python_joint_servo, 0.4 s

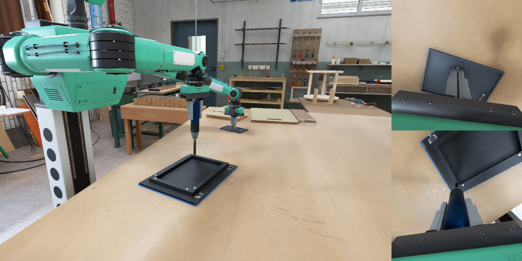R joints 91 2 -93 90 -89 87 -67, 508 123 191, 0 0 -100, -42 -91 0, 34. L joints 40 77 -55 77 83 -73 -100, 502 672 15, 0 0 -100, 99 -14 0, 1. Torso joints 610. Base. Camera 913 -687 391, -43 86 -28, 90 44 0
right.servo_j([1.592, 0.041, -1.618, 1.571, -1.552, 1.526, -1.178])
right.gripper.move(0.034)
left.servo_j([0.694, 1.337, -0.968, 1.338, 1.451, -1.279, -1.750])
left.gripper.move(0.001)
torso.move(0.610)
base.move(0.000, 0.000, 0.000)

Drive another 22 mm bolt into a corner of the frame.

right.servo_j([1.585, 0.042, -1.623, 1.572, -1.556, 1.520, -1.178])
right.gripper.move(0.000)
left.servo_j([0.707, 1.347, -0.960, 1.355, 1.451, -1.300, -1.742])
left.gripper.move(0.000)
